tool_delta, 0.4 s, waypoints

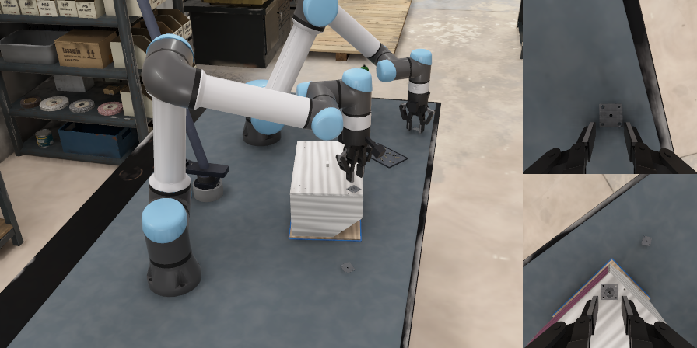R 211 921 1469, 0 100 0, -78 0 -63, 32. L 523 1115 2087, 0 100 0, 82 0 -57, 39. Camera 1143, -3 53 85, 100 6 0

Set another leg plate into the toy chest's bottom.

R500500500500500500501 L500501502500500500500
